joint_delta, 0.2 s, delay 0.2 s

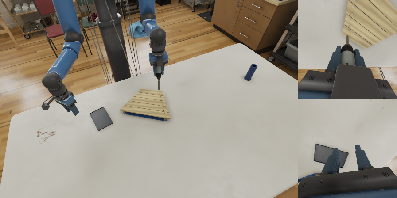R joints 25 5 87 0 -92 -155, 434 -380 121, 0 0 -100, -76 -65 0, 40. L joints -13 0 106 0 -106 0, 430 138 196, 2 0 -100, -22 -98 0, 33. Torso joints 821. Base. Camera 1102 -160 832, -61 20 -76, 38 92 -6

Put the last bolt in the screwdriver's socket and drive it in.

L500497491500511500467 B500500500
